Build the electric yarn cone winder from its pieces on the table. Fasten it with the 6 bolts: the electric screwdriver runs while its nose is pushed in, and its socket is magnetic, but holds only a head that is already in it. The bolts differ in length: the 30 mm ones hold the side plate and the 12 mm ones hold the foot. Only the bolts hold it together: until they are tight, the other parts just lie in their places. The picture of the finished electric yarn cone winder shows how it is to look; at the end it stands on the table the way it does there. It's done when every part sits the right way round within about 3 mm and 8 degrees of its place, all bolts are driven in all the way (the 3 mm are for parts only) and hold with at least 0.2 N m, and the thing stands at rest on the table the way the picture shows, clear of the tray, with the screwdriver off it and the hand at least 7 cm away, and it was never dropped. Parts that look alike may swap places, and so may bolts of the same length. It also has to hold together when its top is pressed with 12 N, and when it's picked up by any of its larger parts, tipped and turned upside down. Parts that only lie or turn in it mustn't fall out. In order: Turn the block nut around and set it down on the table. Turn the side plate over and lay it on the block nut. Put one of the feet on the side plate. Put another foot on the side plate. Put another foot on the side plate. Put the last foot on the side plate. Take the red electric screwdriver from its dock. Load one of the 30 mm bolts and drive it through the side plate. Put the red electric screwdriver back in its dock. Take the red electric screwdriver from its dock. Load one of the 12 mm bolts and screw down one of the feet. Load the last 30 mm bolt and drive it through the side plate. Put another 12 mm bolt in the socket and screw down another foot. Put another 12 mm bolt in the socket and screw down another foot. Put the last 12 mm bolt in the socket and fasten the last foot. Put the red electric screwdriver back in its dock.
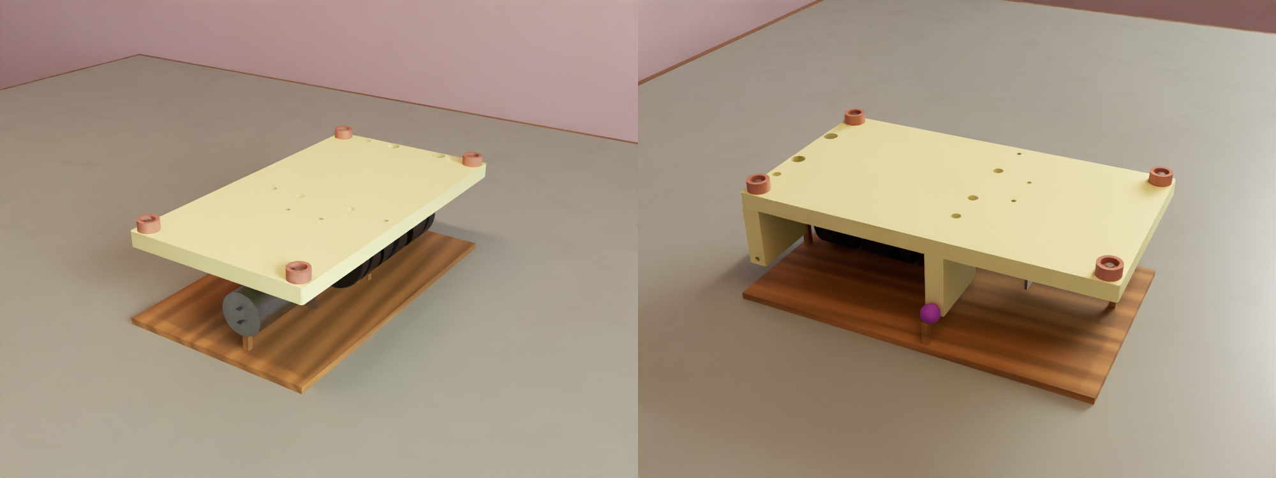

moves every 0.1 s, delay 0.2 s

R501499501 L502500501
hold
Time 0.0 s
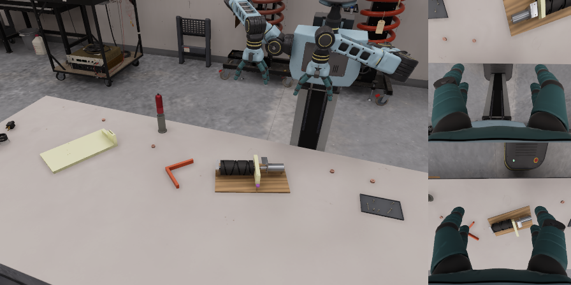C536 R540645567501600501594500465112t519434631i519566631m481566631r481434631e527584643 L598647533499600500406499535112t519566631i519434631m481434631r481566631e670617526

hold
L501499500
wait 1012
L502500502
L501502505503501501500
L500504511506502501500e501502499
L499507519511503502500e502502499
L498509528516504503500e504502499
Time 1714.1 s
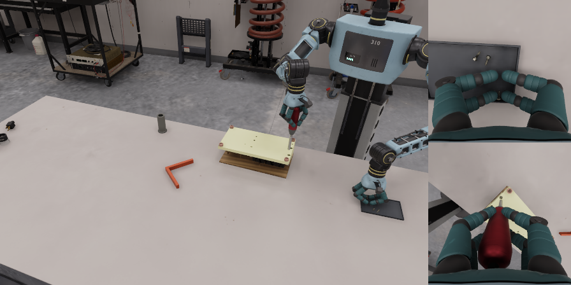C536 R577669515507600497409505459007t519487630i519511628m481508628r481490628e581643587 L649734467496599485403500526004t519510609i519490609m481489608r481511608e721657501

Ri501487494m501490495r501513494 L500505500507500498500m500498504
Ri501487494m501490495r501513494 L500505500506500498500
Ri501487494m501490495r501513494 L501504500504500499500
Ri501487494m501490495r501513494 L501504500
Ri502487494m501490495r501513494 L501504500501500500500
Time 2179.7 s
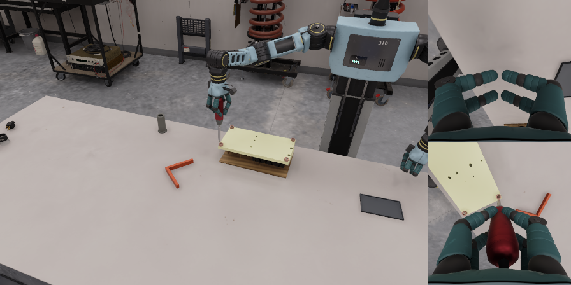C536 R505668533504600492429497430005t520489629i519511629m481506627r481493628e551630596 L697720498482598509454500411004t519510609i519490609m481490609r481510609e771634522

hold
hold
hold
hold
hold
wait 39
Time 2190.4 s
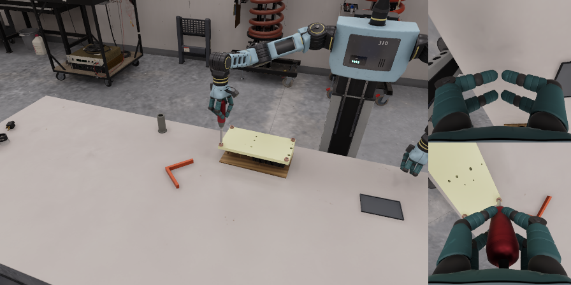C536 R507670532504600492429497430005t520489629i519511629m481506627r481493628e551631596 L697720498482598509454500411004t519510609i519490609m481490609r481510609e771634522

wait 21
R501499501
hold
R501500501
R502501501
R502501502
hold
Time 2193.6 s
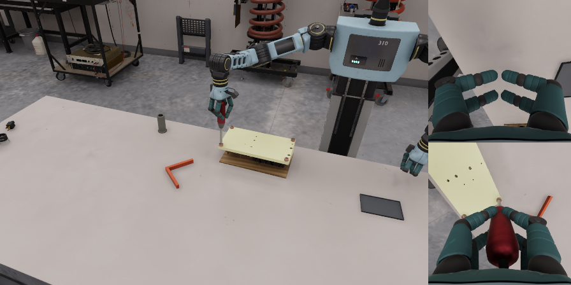C536 R507671532504600492429497430005t520489629i519511629m481506627r481493628e551631596 L697720498482598509454500411004t519510609i519490609m481490609r481510609e771634522

hold
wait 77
R502499501
hold
R501500501
R501501501
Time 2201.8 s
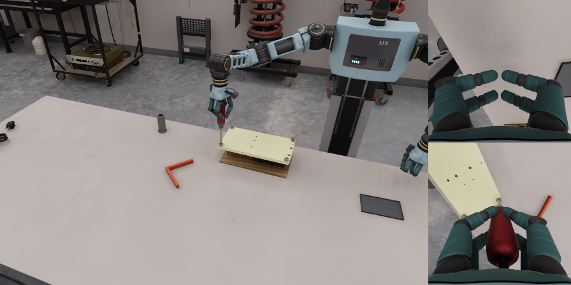C536 R507671532504600492429497430005t520489629i519511629m481506627r481493628e551631596 L697720498482598509454500411004t519510609i519490609m481490609r481510609e771634522

R501501501
R501501501
hold
hold
hold
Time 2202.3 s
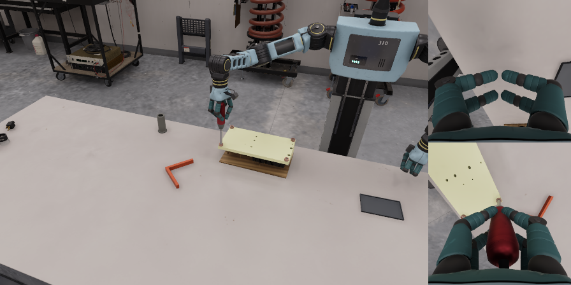C536 R506672532504600492429497430005t520489629i519511629m481506627r481493628e551632596 L697720498482598509454500411004t519510609i519490609m481490609r481510609e771634522

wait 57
R501501501
R501503501
R502504501
R501505501
hold
hold
R501504501
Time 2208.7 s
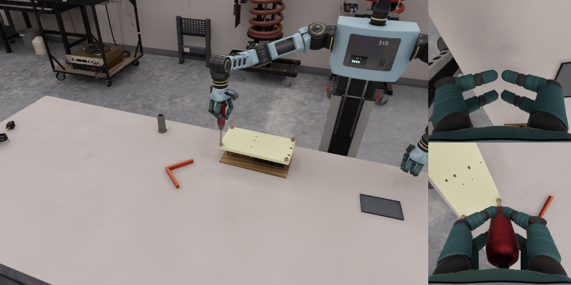C536 R507673532504600492429497430005t520489629i519510629m481506627r481493628e551632596 L697720498482598509454500411004t519510609i519490609m481490609r481510609e771634522

R501504501
R501505501
hold
hold
R500505501
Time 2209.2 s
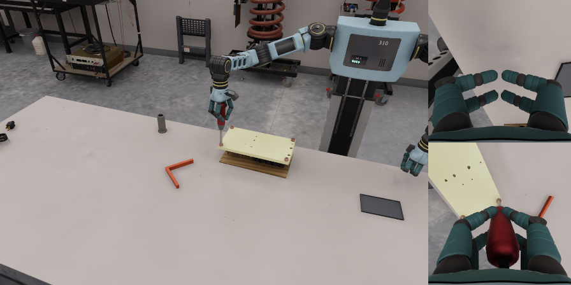C536 R507673532503600492429497430005t520489629i519510629m481506627r481493628e551632596 L698720498482598509454500411004t519510609i519490609m481490609r481510609e771634522

hold
hold
hold
R500505501
hold
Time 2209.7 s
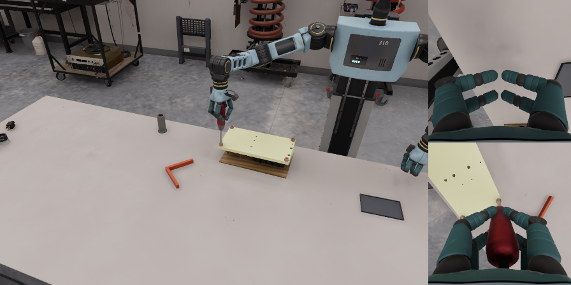C536 R507674532503600492429497430005t520489629i519510629m481506627r481493628e551632596 L698720498482598509454500411004t519510609i519490609m481490609r481510609e771634522

hold
R501505501
hold
R500505501
hold
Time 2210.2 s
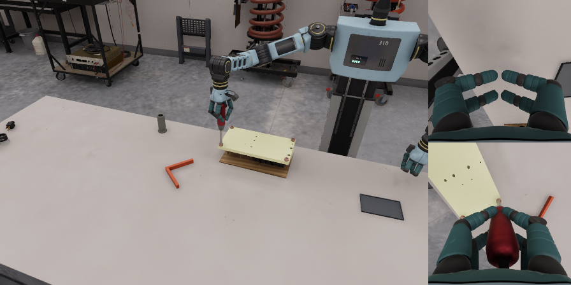C536 R507674532503600492429497430005t520489629i519510629m481506627r481493628e551632596 L698720498482598509454500411004t519510609i519490609m481490609r481510609e771634522

R500506501
hold
R500505501
hold
hold
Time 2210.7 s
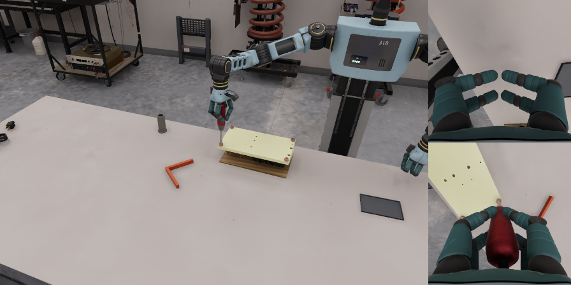C536 R507674532503600492429497430005t520489629i519510629m481506627r481493628e551633596 L698720498482598509454500411004t519510609i519490609m481490609r481510609e771634522

R500505500
hold
R500506501
hold
R500505501
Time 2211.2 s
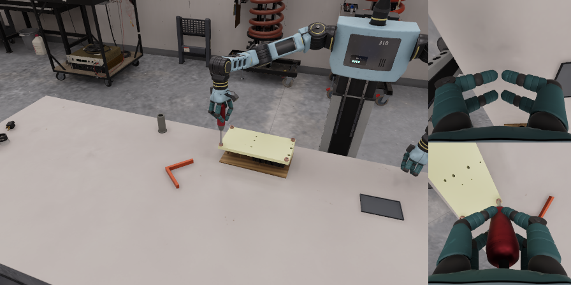C536 R507674532503600492429497430005t520489629i519510629m481506627r481493628e551633596 L698720498482598509454500411004t519510609i519490609m481490609r481510609e771634522

hold
R500505501
R500506501
hold
R500505501
